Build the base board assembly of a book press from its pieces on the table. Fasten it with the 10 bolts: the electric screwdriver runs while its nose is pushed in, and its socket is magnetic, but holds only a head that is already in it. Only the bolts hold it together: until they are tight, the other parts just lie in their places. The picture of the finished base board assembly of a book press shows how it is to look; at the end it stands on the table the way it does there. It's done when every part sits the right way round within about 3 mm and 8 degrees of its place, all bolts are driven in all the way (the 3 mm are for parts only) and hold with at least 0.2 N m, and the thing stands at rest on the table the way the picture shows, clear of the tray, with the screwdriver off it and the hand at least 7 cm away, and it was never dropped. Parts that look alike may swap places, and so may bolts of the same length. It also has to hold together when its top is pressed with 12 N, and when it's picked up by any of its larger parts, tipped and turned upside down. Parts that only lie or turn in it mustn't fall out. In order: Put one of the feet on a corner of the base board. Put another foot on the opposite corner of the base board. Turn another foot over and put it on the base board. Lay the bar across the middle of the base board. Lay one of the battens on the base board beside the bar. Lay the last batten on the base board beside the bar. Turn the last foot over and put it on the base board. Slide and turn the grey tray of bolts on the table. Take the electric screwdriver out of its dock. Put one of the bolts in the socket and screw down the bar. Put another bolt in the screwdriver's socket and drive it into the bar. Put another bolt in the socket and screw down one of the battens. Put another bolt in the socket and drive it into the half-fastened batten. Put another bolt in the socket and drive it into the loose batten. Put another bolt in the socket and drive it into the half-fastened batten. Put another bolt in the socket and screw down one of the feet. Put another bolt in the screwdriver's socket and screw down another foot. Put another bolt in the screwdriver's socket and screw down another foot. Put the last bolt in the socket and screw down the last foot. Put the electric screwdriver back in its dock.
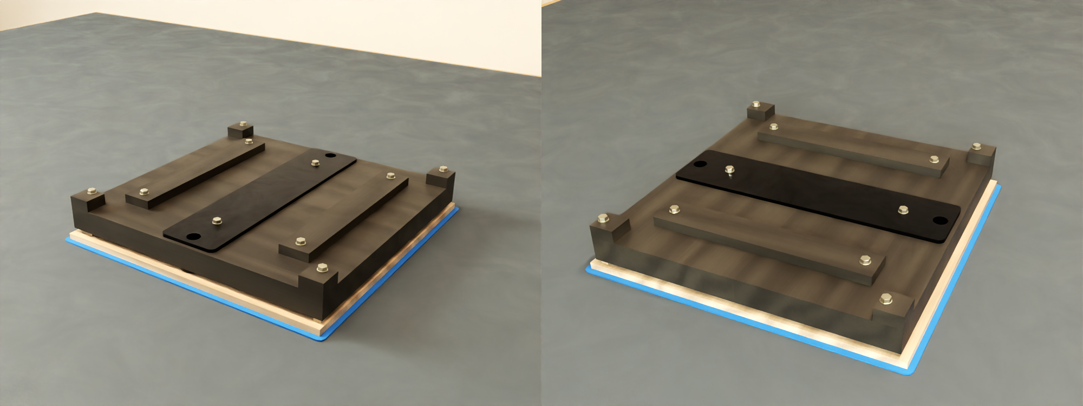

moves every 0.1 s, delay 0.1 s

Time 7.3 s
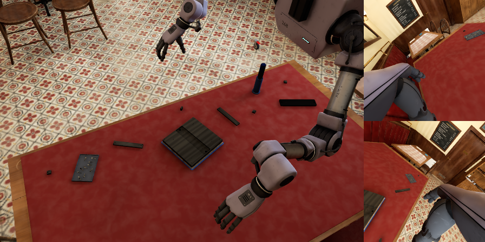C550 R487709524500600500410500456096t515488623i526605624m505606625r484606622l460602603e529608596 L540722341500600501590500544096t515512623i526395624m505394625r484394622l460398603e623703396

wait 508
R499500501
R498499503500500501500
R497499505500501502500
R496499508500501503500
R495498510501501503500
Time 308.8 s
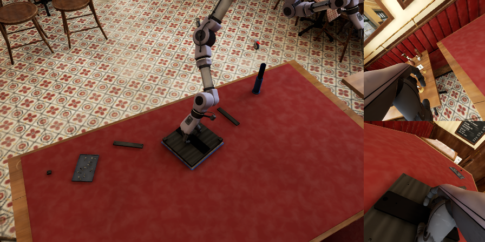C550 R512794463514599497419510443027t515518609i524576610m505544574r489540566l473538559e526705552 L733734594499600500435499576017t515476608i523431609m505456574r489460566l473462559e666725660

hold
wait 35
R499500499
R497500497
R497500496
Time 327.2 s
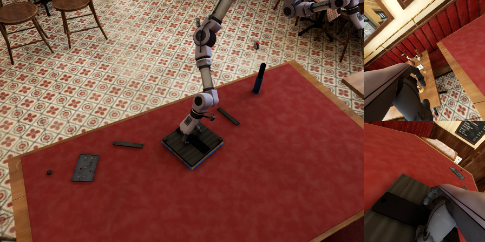C550 R511795463515599497419510443031t515515610i524578611m505543574r489540566l473537559e526705551 L733734594499600500435499576017t515476608i523431609m505456574r489460566l473462559e666725660

hold
R501500502
R503500504
R505500505
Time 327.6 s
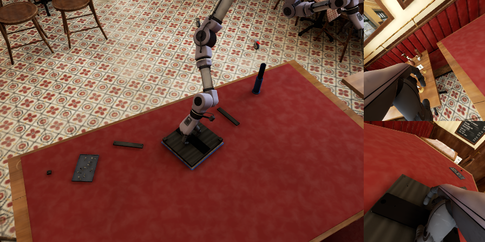C550 R511794463514599497419510443031t515515610i524578611m505543574r489540566l473537559e527705550 L733734594499600500435499576017t515476608i523431609m505456574r489460566l473462559e666725660

R505500505
R505500504
R503500503
R502500502
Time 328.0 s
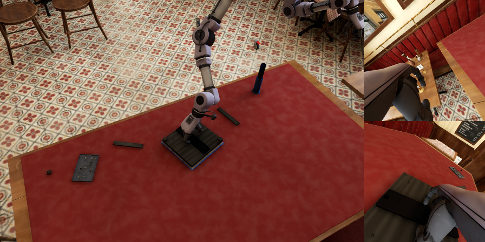C550 R513794464514599497419510443031t515515610i524579611m505543574r489540566l473537559e525705552 L733734594499600500435499576017t515476608i523431609m505456574r489460566l473462559e666725660

hold
R500501500
R497501497i500498499
R496500496i500498499
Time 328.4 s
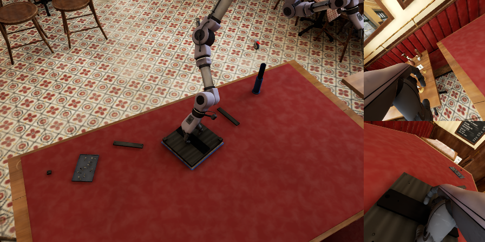C550 R513795464514599497419510443032t515515610i524579611m505543574r489540566l473537559e525705553 L733734594499600500435499576017t515476608i523431609m505456574r489460566l473462559e666725660

R497499497
hold
hold
hold
hold
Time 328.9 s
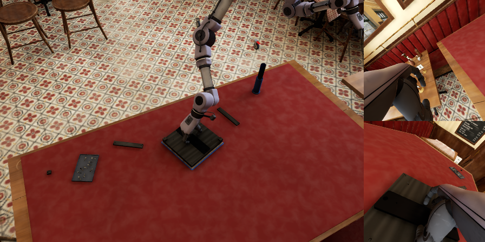C550 R512794464514599497419510443031t515515610i524578611m505543574r489540566l473537559e526705552 L733734594499600500435499576017t515476608i523431609m505456574r489460566l473462559e666725660

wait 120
R500499500
R500494500
R498491502500500501500
R493493507501500502500
R487497514501500504500
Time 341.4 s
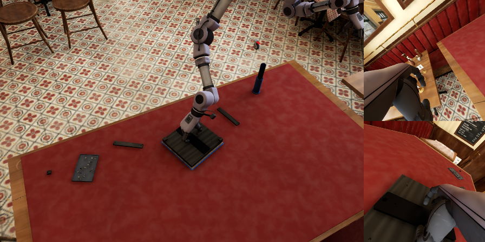C550 R511792464513599497419509443031t515515610i524578611m505543574r489540566l473537559e523703552 L733734594499600500435499576017t515476608i523431609m505456574r489460566l473462559e666725660

R481500521501500505500
R477501526501500506500
R476501526501499507500
R479501522501499506500
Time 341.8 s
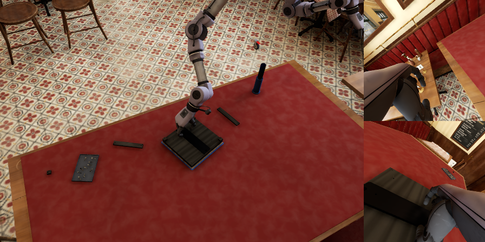C550 R502792474505600499418503443031t515515610i524578611m505543574r489540566l473537559e516700558 L733734595499600500435499576017t515476608i523431609m505456574r489460566l473462559e666725660

R485502517500500504500
R491503511500500502500
R496505505
R498505501500500501500
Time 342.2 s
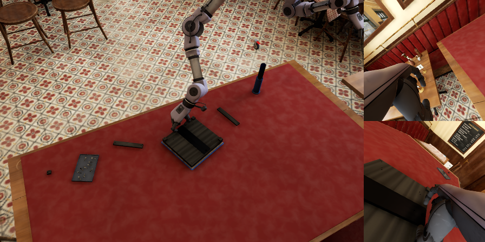C550 R496793480500600499418499442031t515515610i524578611m505543574r489540566l473537559e512698563 L733734595499600500435499576017t515476608i523431609m505456574r489460566l473462559e666725660

R500505500
R500505501
R500503500
hold
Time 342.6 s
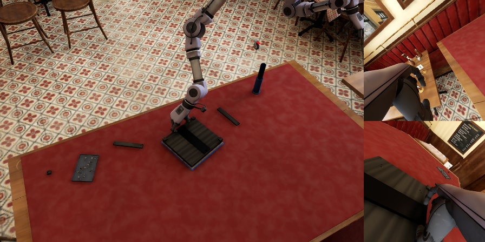C550 R496795481499600499418499442031t515515610i524578611m505543574r489540566l473537559e514700563 L733734594499600500435499576017t515476608i523431609m505456574r489460566l473462559e666725660

hold
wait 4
R500500499
R499500498
R499500496
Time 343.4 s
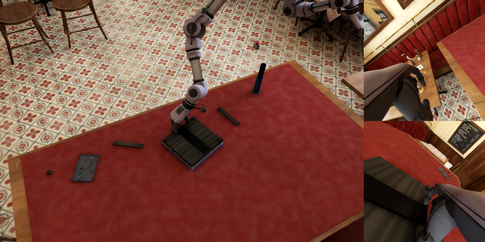C550 R496795480499600499418499442031t515515610i524578611m505543574r489540566l473537559e514700563 L733734595499600500435499576017t515476608i523431609m505456574r489460566l473462559e666725660

R498500496
R499500496
R499500495
R499500495
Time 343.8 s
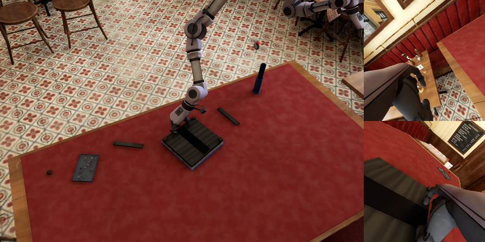C550 R495795479499600499418499442031t515514610i524578611m505543574r489540566l473537559e515701561 L733734595499600500435499576017t515476608i523431609m505456574r489460566l473462559e666725660

R498500495
R497500495
R500499500
Rt503503499
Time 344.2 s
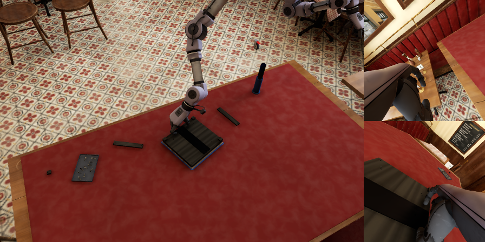C550 R495795478499600500418499442033t514512610i524578611m505543574r489540566l473537559e516701560 L733734595499600500435499576017t515476608i523431609m505456574r489460566l473462559e666725660

hold
R500501500
Rt499500500
hold
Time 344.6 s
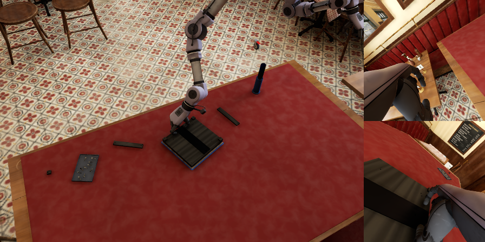C550 R495795478499600499418499442031t516515609i524578611m505543574r489540566l473537559e516701561 L733734594499600500435499576017t515476608i523431609m505456574r489460566l473462559e666725660

hold
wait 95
R500496500
R500491500
R499484500t500504499i499496499
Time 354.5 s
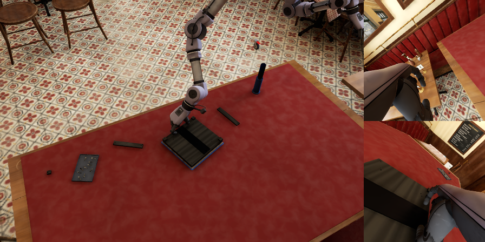C550 R495794478499600499418499442031t515515609i524578611m505543574r489540566l473537559e515700561 L733734595499600500435499576017t515476608i523431609m505456574r489460566l473462559e666725660

R501478499t500505499i499495499
R512477500501496499500
R528482501501491499500t500504500i499495500
R541489502502488499500i500497499
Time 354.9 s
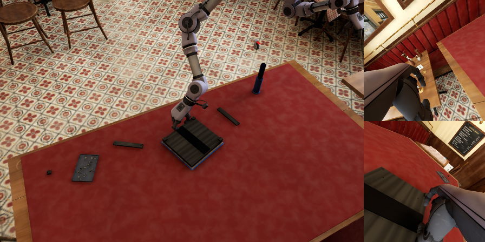C550 R499785478499600500421499439024t515519608i523573610m505543574r489540566l473537559e507692561 L733734594499600500435499576017t515476608i523431609m505456574r489460566l473462559e666725660

R546496501502486499500t501510498i499491497m500500497r500501498l500501498
R549498500501485499500t502516495i499486494r500500497l500500497
R549499501501485498500t502516495i499486494m500500497r500500497
R550499501502485498500t499493502i500507503m500500502r500500502l500500502
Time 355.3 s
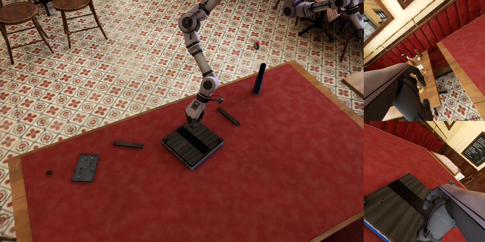C550 R519783478500600501435501424004t517533605i522560605m505544572r489540564l473538557e507693563 L733734594499600500435499576017t515476608i523431609m505456574r489460566l473462559e666725660

R549499501502485499500m500500503r500500503
R549499501501485499500
R549499501501485498500t500496501
R548499501502485498500
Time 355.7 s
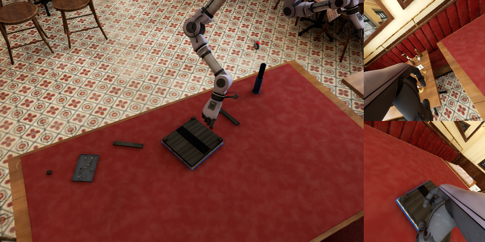C550 R538782479501600504452503412017t515524608i523569609m505543574r489540566l473538559e514701566 L733734594499600500435499576017t515476608i523431609m505456574r489460566l473462559e666725660

R549498500502485499500
R548498500501485499500
R550498501501485498500
R546499501501486498500
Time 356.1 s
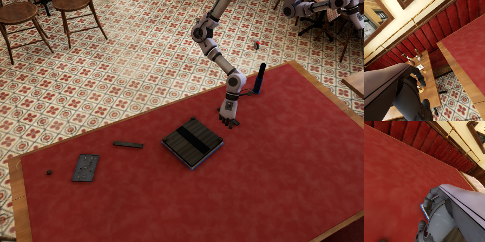C550 R562782479501600506476506403018t516523609i523570609m505543574r489540566l473538559e524710568 L733734594500600500435499576017t515476608i523431609m505456574r489460566l473462559e666725660

R540499500501488499500
R532499499501490499500
R522500500501493499500
R511500500
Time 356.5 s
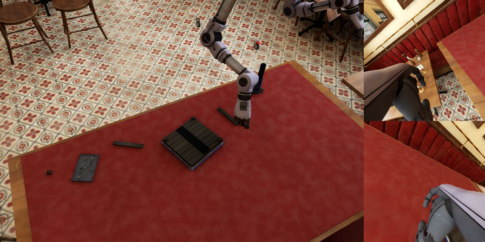C550 R578781479501600508492508401018t516523609i523570609m505543574r489540566l473538559e536717569 L733734594500600500435500576017t515476608i523431609m505456574r489460566l473462559e666725660

R504500500500499500500
hold
hold
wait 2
B500499499
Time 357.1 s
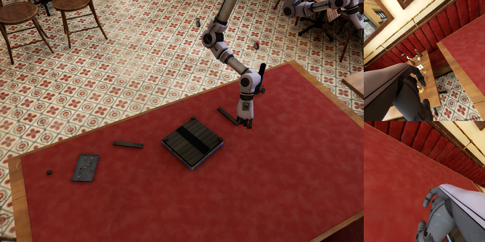C550 R580781479501600508494508401018t516523609i523570609m505543574r489540566l473538559e538718569 L733734594499600500435499576017t515476608i523431609m505456574r489460566l473462559e666725660

B497492495
B493479486
B487465476
B483454469
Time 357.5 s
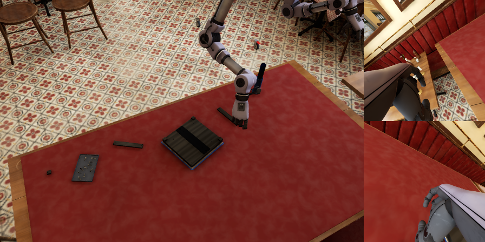C550 R574782479502600508492508401018t516523609i523570609m505543574r489540566l473538559e533718569 L730734591500600500436500577017t515476608i523431609m505456574r489460566l473462559e663725658

B481448465
B482449465
B483453468
B487462474
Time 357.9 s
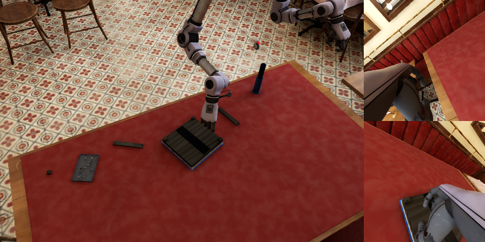C550 R532781474502600508481508402018t516523609i523570609m505543574r489540566l473538559e506718569 L699734568499600500446499584017t515476608i523431609m505456574r489460566l473462559e644725644

B491475483
B496489492
B498491494
B497480486
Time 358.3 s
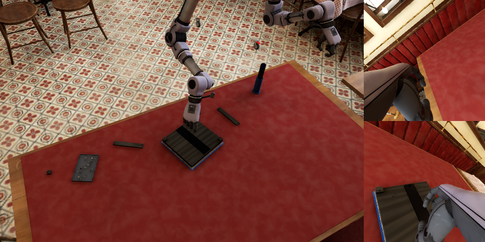C550 R515781474503600508477508403018t516523609i523570609m505543574r489540566l473538559e491718570 L686734560499600500449499586017t515476608i523431609m505456574r489460566l473462559e633725637

B495464476
B492452468
B490445463
B490446464
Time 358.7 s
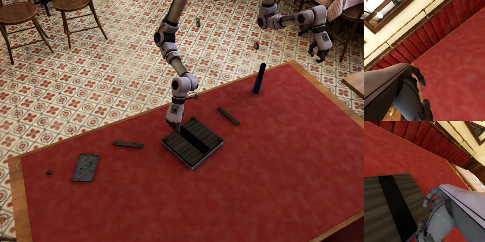C550 R489781473503600507469508405018t516523609i523570609m505543574r489540566l473538559e475718570 L667734545499600500456499590017t515476608i523431609m505456574r489460566l473462559e622725628

B491450467
B493460473
B496474483
B499488492
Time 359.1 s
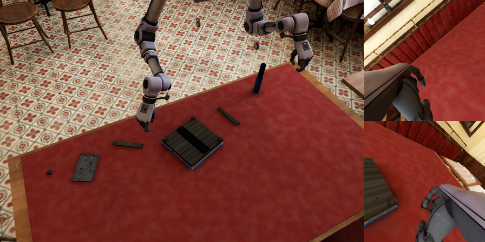C550 R456781474504600507460508408018t516523609i523570609m505543574r489540566l473538559e450718572 L640734530499600501465499594017t515476608i523431609m505456574r489460566l473462559e602725615

B500491494
B501480487
B501463476
B500450468
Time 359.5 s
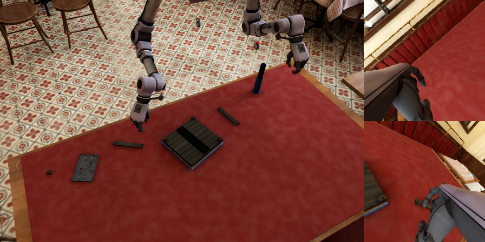C550 R448782474505600507457508410018t516523609i523570609m505543574r489540566l473538559e443718573 L633734524500600501468499595017t515476608i523431609m505456574r489460566l473462559e596725611

B500444464
B500444464
B500449467
B500459473
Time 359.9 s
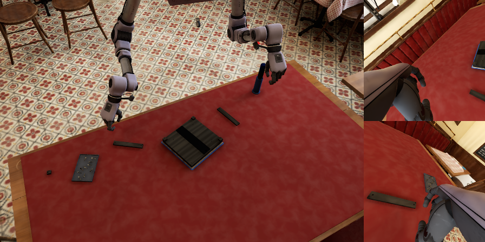C550 R411781476505600506448508415018t516523609i523570609m505543574r489540566l473538559e419718574 L600734506500600501478499598017t515476608i523431609m505456574r489460566l473462559e575725597

B501474483
B501489493
hold
hold
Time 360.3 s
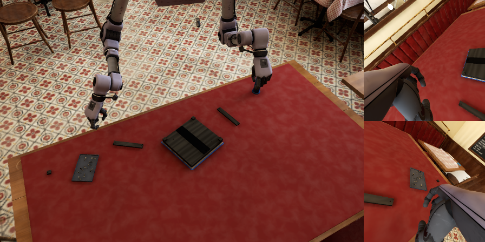C550 R395781477505600506445508417018t516523609i523570609m505543574r489540566l473538559e405718576 L586734499500600501482499598017t515476608i523431609m505456574r489460566l473462559e562725590

hold
hold
hold
hold
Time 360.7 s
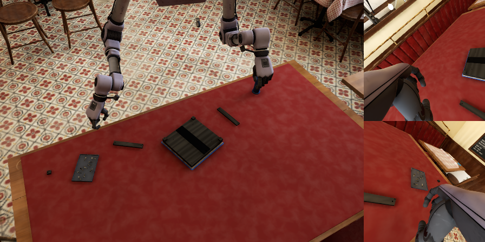C550 R397781477505600506445508417018t516523609i523570609m505543574r489540566l473538559e406718576 L587734500500600500482499598017t515476608i523431609m505456574r489460566l473462559e563725590

hold
hold
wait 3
R501500499
R506501496499498500500
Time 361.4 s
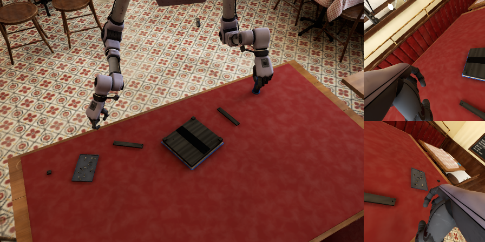C550 R396781477505600506445508417018t516523609i523570609m505543574r489540566l473538559e406718576 L587734500500600500482499598017t515476608i523431609m505456574r489460566l473462559e563725590

R513502491499495501500
R522502485498492502500
R530502480497490502500
R535504477496488502500
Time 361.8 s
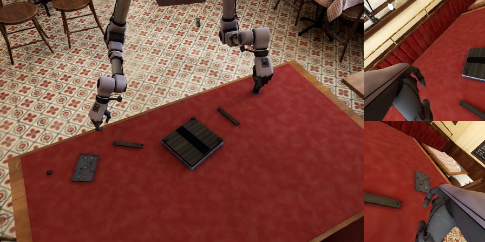C550 R402782474503600505450506413018t516523609i523570609m505543574r489540566l473538559e411720574 L587734500500600500482499598017t515476608i523431609m505456574r489460566l473462559e562725590

R537505476496487502500
R531508480497489502500
R523512485497492502500
R511514492498496501500
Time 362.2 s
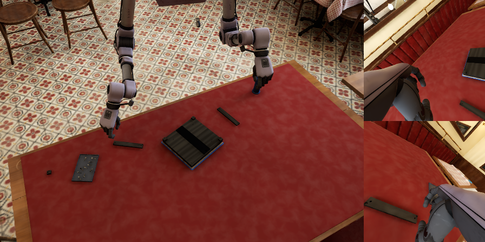C550 R416784464500600500466500406018t516523609i523570609m505543574r489540566l473538559e424724567 L587734499500600500482499598017t515476608i523431609m505456574r489460566l473462559e562725590

R503512498
R500507500
hold
hold
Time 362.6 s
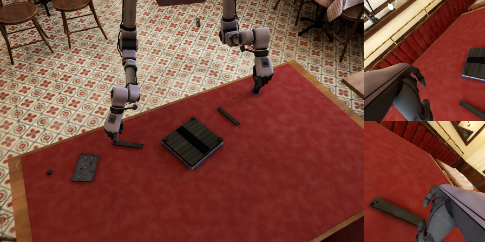C550 R419789462499600499470498405018t516523609i523570609m505543574r489540566l473538559e428724565 L587734500500600500482499598017t515476608i523431609m505456574r489460566l473462559e563725590

hold
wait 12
R501504500
R503511499
R506517497501500499500
